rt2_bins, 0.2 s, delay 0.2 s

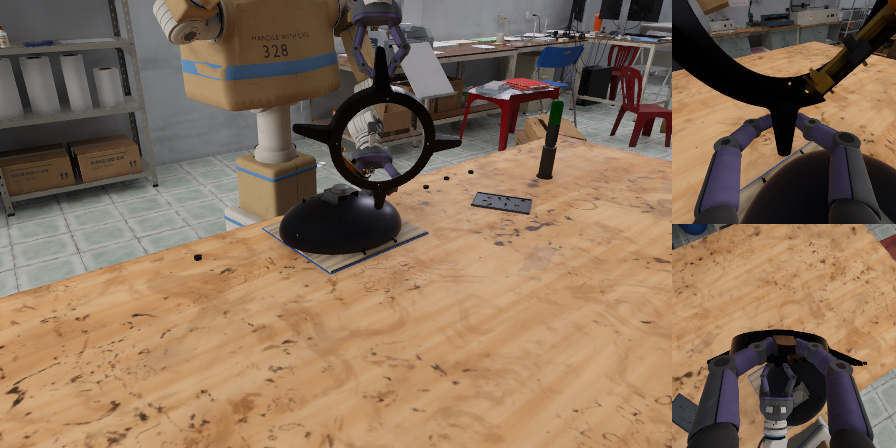R 546 -193 394, 42 -38 -82, -67 -74 0, 15, tips 0 -16 145, 0 15 146. L 526 -160 143, 71 -63 -31, -67 -74 0, 19, tips 0 18 145, 0 -17 146. Base. Camera 1138 -950 542, -61 66 -43, 73 68 0

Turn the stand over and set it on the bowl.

0 128 127 127 128 128 128 255 128 128 128 128 128 128 126 129 128 128 128 128 245 128 128 128 128 128 128 128 128 128
